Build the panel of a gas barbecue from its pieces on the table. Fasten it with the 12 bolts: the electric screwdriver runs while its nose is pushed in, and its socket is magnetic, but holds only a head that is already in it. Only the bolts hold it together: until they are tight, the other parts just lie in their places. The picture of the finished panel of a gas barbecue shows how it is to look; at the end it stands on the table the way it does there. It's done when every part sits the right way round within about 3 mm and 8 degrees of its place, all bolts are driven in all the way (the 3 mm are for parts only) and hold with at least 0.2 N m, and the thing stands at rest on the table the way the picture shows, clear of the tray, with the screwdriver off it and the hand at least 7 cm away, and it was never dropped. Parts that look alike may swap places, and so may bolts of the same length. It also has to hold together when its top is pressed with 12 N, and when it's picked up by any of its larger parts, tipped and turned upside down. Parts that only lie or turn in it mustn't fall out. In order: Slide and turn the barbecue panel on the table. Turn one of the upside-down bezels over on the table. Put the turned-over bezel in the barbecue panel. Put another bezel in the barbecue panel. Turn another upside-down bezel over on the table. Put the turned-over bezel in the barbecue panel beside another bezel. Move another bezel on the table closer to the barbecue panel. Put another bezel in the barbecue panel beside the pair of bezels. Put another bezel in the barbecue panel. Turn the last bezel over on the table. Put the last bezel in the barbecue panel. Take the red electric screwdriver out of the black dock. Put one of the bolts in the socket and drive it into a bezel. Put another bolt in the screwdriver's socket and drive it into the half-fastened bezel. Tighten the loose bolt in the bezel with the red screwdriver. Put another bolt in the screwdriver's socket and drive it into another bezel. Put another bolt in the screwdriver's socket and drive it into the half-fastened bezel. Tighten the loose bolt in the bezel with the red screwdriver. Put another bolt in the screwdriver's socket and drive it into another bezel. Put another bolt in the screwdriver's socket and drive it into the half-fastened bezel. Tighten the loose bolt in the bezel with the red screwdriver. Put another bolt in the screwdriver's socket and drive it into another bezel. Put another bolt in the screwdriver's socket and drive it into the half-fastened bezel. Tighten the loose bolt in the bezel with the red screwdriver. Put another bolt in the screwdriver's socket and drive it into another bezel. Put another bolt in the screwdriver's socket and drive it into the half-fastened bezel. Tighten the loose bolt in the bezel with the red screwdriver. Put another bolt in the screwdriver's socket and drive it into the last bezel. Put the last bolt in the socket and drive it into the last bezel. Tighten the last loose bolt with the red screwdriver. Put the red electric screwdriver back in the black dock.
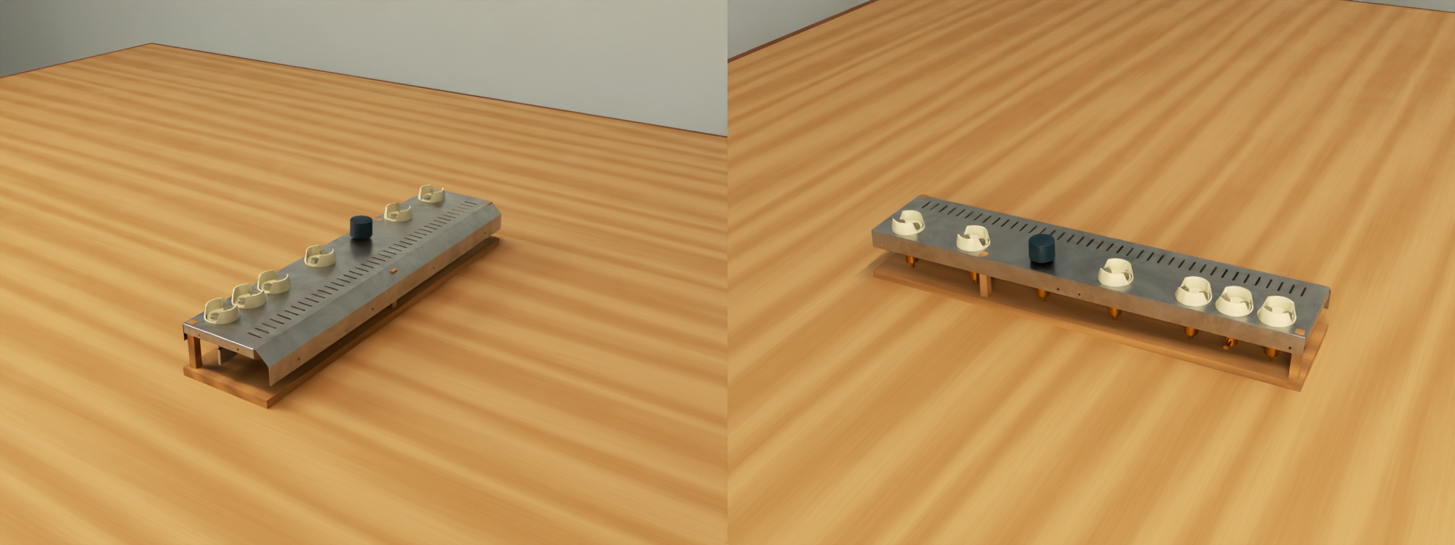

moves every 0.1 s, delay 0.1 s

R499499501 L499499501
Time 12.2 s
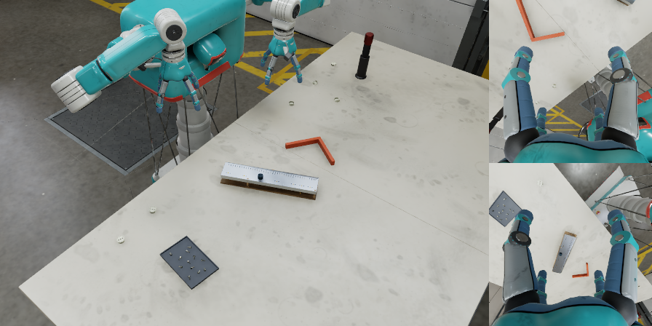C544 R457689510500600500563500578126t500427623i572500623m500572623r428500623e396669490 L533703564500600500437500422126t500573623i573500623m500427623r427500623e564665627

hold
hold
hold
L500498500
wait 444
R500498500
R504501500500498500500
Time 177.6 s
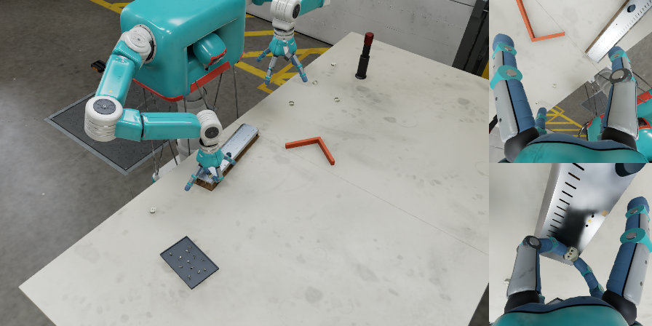C544 R477763504499600500564500423018t500484611i591500613m500516611r407500612e410690487 L533703564500600500437500422126t500573623i592500612m500427623r408500612e564665627

hold
Li501500499r499500499
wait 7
Lt500498500m500502500
L501500505t500495502i499500501m500507503r501500501
L504503511500501500500t500489503i495500504m500517504r505500504e507498511
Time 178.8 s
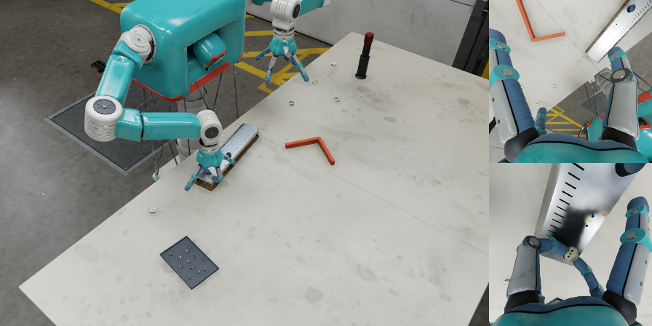C544 R477763504499600500564500423018t500484611i591500613m500516611r407500612e410690487 L533703564500600500437500422126t500572623i596500608m500428623r404500608e564665627

L510507521500503500500t500480504m500530505
Rt500501500 L514510529500504500500t500477503i495500504m500535502r505500504
Rt500501500m500499500 L517515535500504500500t500478500i495500504m500533497r505500504
Rt500499500m500501500 L520519539500504500500t500484498i495500504m500523495r505500504
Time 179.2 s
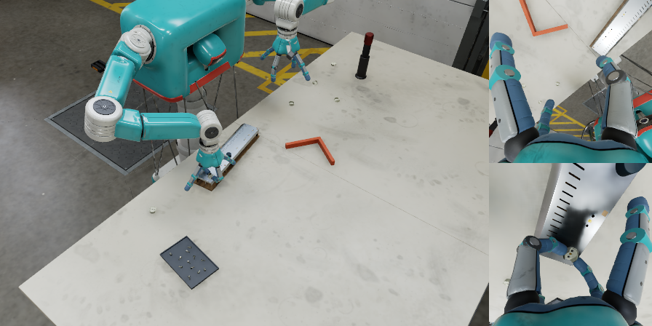C544 R477763504499600500564500423018t500484611i591500613m500515611r407500612e410690487 L537707572500600500435500424084t500552628i592500612m500455628r408500612e569666635

Rt500498500m500502500 L521520541500505500500t500485495i494500504m500520490r506500504
R499497501t500499500m500501500 L520521540500505500500t500482491i494500504m500516489r506500504
R499492502500501500500t500495500i502500498m500506500r499500499 L520522540500505500500t500480489i494500504m500516487r506500504
R499486502500502499500i504500497m500505500r498500498 L520523540501505500500t500503495i511500492m500490492r489500492
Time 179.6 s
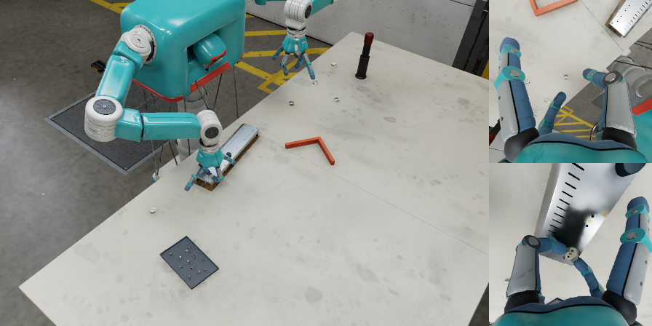C544 R477763504499600500564500423020t500483611i591500613m500517611r407500612e410690487 L546716589500600499429500429033t500530623i585500617m500484619r415500617e578673654

R497478506500505499500i504500497r497500498 L519524540501504500500t500511495i511500492m500478499r489500492
R495472511500509500500i503500498 L518524540500504500500t500507495i511500492m500484499r489500492
R492466516500514500500i502500499r497500497 L519525539500505500500t500501494m500490499
R489464521500519500500 L520526538500505500500t500500498m500499498e497506545
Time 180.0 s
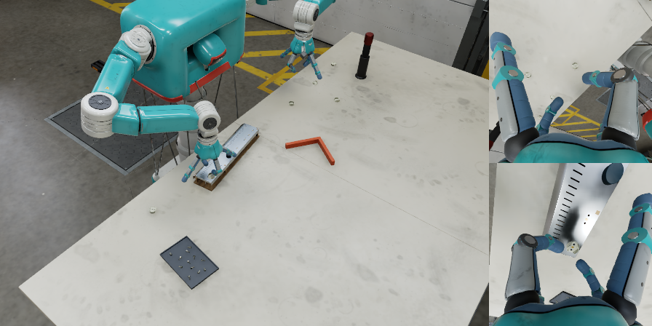C544 R476755506500600500558500418029t500479611i595500609m500521611r406500610e408686487 L555727606500600500425500434044t500531614i594500611m500473613r406500611e581679674

R488467521501520500500e494482502 L520527537500504500500t500501499
R489472520501518500500 L520528538500504500500t500499500m500504500
R492480515500513500500i501500499 L519529538500505500500t500497499m500503500
R494488509500508501500 L518530538500505500500t500496500m500504500
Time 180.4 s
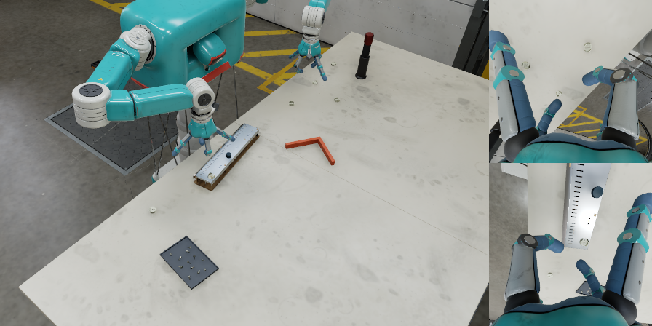C544 R472741515501600500533500406030t500478611i595500610m500522611r404500609e405679487 L564740623500600500420500440045t500530611i595500610m500472611r405500610e578681694

R498493504500504500500 L519529537500504499500
R499497502 L519529537500504499500m500501500
R499498500500500500500 L517527534500504500500t500496499i501500499m500504499r499500499
L513524529500503500500t500494497i499500501m500508496r501500501
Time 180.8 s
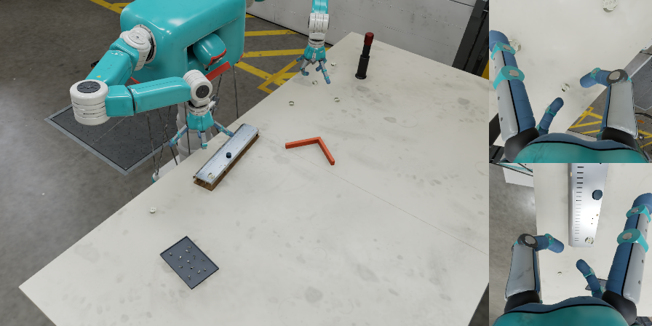C544 R470738517500600500526500403030t500478611i595500610m500522611r404500608e404677488 L572754639500600500416500445037t500527611i595500610m500476611r405500610e572682710

R500499500 L508518521500502500500t500492497i496500504m500510495r504500504
L505510513t500501501i502500498m500497501r498500498
L503503506
hold
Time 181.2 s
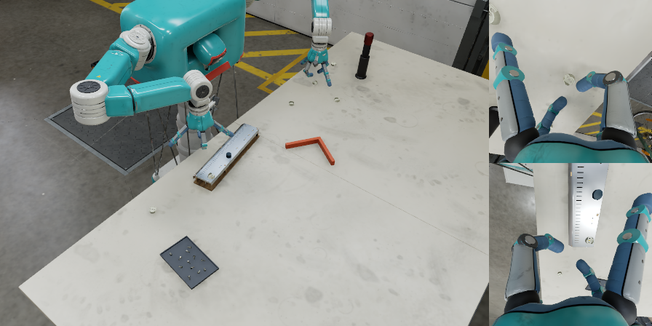C544 R470738517500600500526500403030t500478611i595500610m500522611r404500608e405677488 L576762649500600499414500448024t500520609i592500612m500483608r408500612e568681716

L499499500
Lm500499501
hold
hold
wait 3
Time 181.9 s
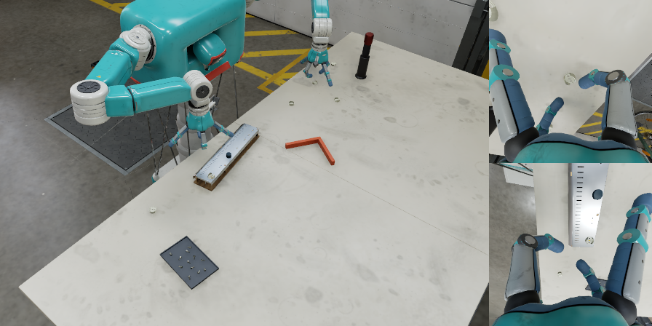C544 R470738517500600500526500403030t500478611i595500610m500522611r404500608e405677488 L576763649500600500414500448035t500524611i596500609m500476611r404500609e568682716

hold
hold
hold
hold
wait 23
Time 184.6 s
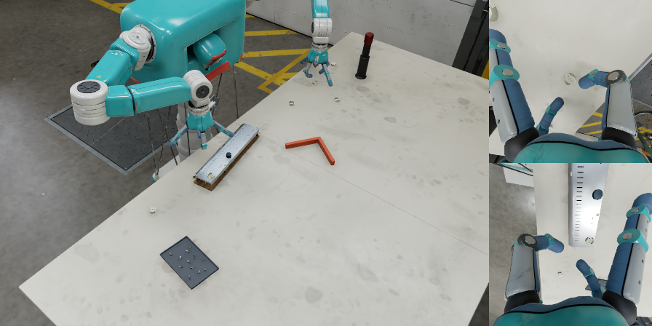C544 R470738517500600500526500403030t500478611i595500610m500522611r404500608e405677488 L576763649500600500414500448035t500524611i596500609m500476611r404500609e568682716

hold
hold
hold
hold
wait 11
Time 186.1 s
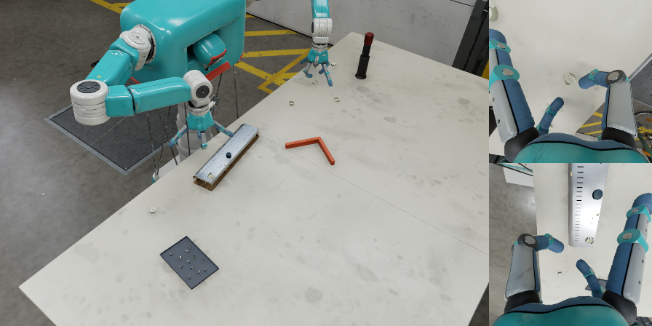C544 R470738517500600500526500403030t500478611i595500610m500522611r404500608e405677488 L576763649500600500414500448035t500524611i596500609m500476611r404500609e568682716

hold
hold
hold
hold
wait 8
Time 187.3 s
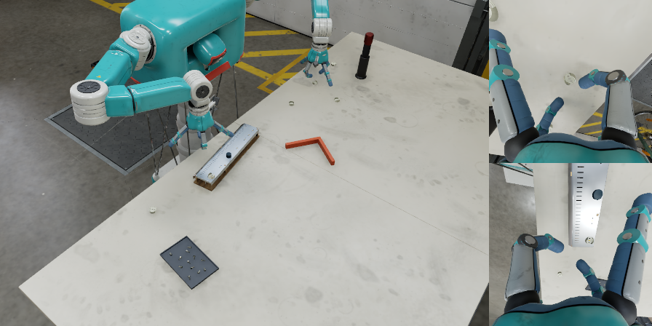C544 R470738517500600500526500403030t500478611i595500610m500522611r404500608e405677488 L576763649500600500414500448035t500524611i596500609m500476611r404500609e568682716

hold
hold
hold
hold
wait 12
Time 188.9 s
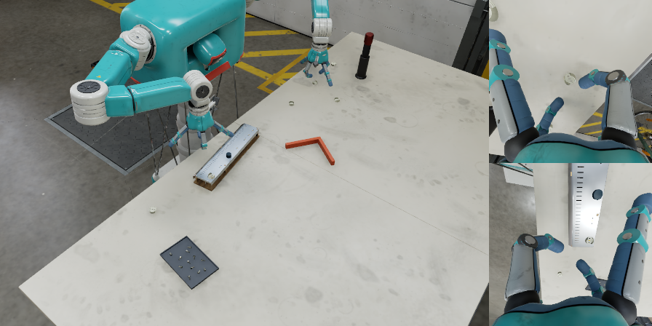C544 R470738517500600500526500403030t500478611i595500610m500522611r404500608e405677488 L576763649500600500414500448035t500524611i596500609m500476611r404500609e568682716

hold
hold
hold
hold
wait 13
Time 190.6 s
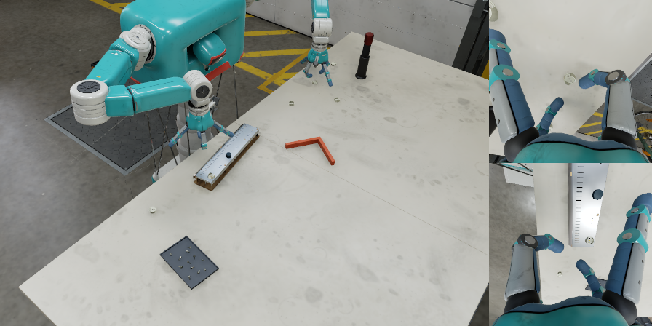C544 R470738517500600500526500403030t500478611i595500610m500522611r404500608e405677488 L576763649500600500414500448035t500524611i596500609m500476611r404500609e568682716

hold
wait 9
L500502501
L501507501
L501513502500501500500
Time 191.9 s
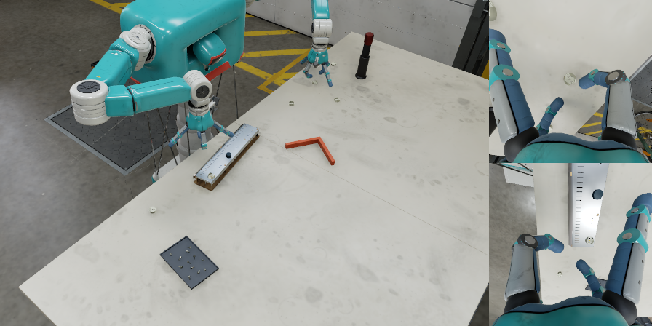C544 R470738517500600500526500403030t500478611i595500610m500522611r404500608e405677488 L577764649500600500414500448035t500524611i596500609m500476611r404500609e568682716

L501517503
L501516502
L501514501
L500509501
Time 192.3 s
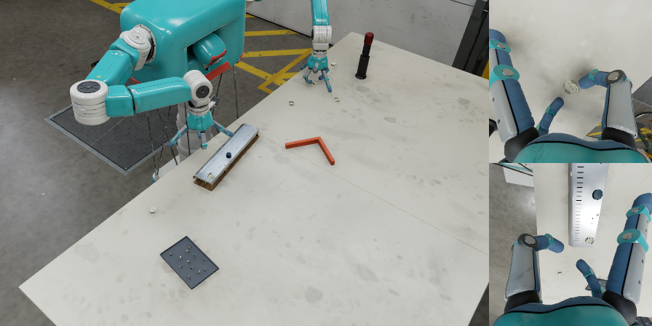C544 R470738517500600500526500403030t500478611i595500610m500522611r404500608e405677488 L577771650500600500414500449035t500524611i596500609m500476611r404500609e569686715

L499505501
L499503501
Lt500498501m500502501
Lt500495501m500504501
Lt500493501m500506501
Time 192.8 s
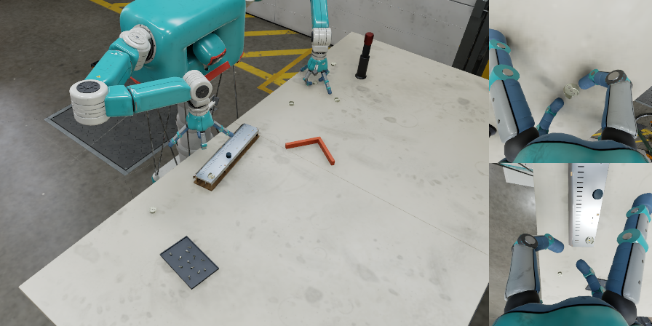C544 R470738517500600500526500403030t500478611i595500610m500522611r404500608e405677488 L577773650500600499414500449034t500524610i596500609m500476610r404500609e569687715

Lt500496501m500504501
Lt500498501m500504501
Lt500498501m500504501
L499502501m500504501
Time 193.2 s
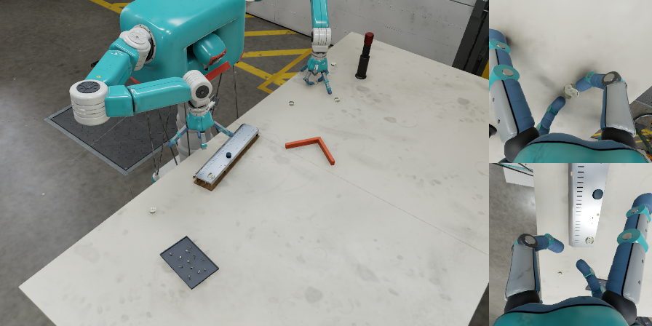C544 R470738517500600500526500403030t500478611i595500610m500522611r404500608e405677488 L577773650500600499414500449025t500519611i596500609m500480610r404500609e569687715

Lt500497501m500504501
L500502501t500496500m500504500
Lm500505500
Lt500496500
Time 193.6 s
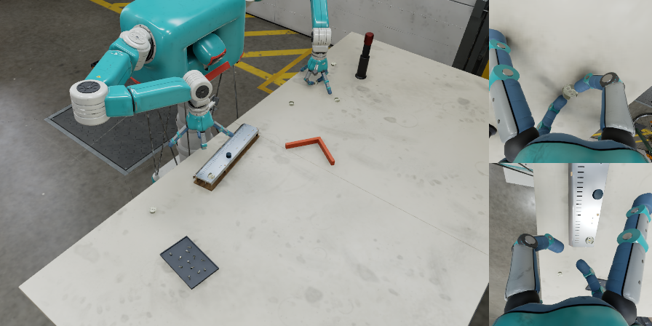C544 R470738517500600500526500403030t500478611i595500610m500522611r404500608e405677488 L577773650500600499414500449019t500516611i596500609m500484611r404500609e569687715

Lt500500499i499500501m500502499r501500501
Lt500499499i495500504m500504498r505500504
hold
L499502500t500498500i495500504r505500504
Li495500504r505500504
Li495500504r505500504
